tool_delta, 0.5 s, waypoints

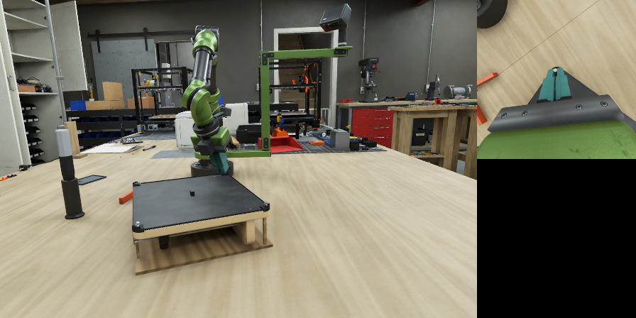R -54 195 821, 22 88 41, 90 -2 -44, 6. Camera 301, -1 20 98, 100 3 0

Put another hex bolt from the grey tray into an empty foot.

R497500506500500500494
